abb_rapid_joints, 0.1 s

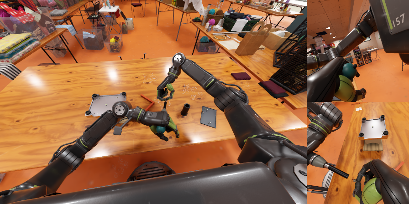R joints 65 27 -58 67 103 -105 -20, 436 -132 168, -70 -12 -70, 15 94 -31, 0, tips 18 41 105, 20 54 106, 6 45 63, -10 43 56, -22 42 51. L joints 31 20 -50 117 100 -63 -31, 228 -100 206, -48 -52 -71, 6 79 -62, 20, tips 15 -22 124, 15 -71 125, 6 -44 75, -10 -37 71, -22 -33 68. Torso joints 410. Base. Head -8 52. Camera 98 -11 612, 61 -8 -79, -14 -99 0
T_ROB_R: MoveAbsJ [64.9,27.1,-57.7,67.2,103.3,-105.1,-19.5], vmax, fine, tool0;
T_ROB_R: g_MoveTo 0.0;
T_ROB_R: Set_thumb [18.2,41.1,104.7];
T_ROB_R: Set_index [20.0,54.2,106.4];
T_ROB_R: Set_middle [6.3,44.7,62.9];
T_ROB_R: Set_ring [-9.9,43.1,56.0];
T_ROB_R: Set_little [-21.8,42.1,51.1];
T_ROB_L: MoveAbsJ [31.2,19.9,-50.1,116.7,100.2,-62.8,-30.6], vmax, fine, tool0;
T_ROB_L: g_MoveTo 20.3;
T_ROB_L: Set_thumb [15.1,-22.4,124.4];
T_ROB_L: Set_index [14.9,-71.5,125.2];
T_ROB_L: Set_middle [5.9,-43.8,74.5];
T_ROB_L: Set_ring [-9.6,-36.7,71.1];
T_ROB_L: Set_little [-21.7,-33.2,68.2];
Set_torso [409.6];
Set_base [0.0,0.0,0.0];
Set_head [-7.8,51.8];

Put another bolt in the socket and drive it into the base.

T_ROB_R: MoveAbsJ [64.4,27.6,-57.3,69.0,103.5,-104.7,-18.3], vmax, fine, tool0;
T_ROB_R: Set_thumb [19.4,49.4,99.9];
T_ROB_R: Set_index [21.0,45.2,99.4];
T_ROB_R: Set_middle [6.3,44.5,62.7];
T_ROB_R: Set_ring [-10.2,42.7,55.5];
T_ROB_R: Set_little [-21.2,41.3,51.4];
T_ROB_L: MoveAbsJ [31.5,20.0,-50.1,116.8,100.1,-62.9,-30.5], vmax, fine, tool0;
T_ROB_L: g_MoveTo 19.6;
T_ROB_L: Set_thumb [14.9,-22.6,124.4];
T_ROB_L: Set_index [14.7,-71.4,125.2];
T_ROB_L: Set_middle [5.7,-44.5,73.4];
T_ROB_L: Set_ring [-10.0,-42.7,60.1];
T_ROB_L: Set_little [-21.5,-40.3,52.2];
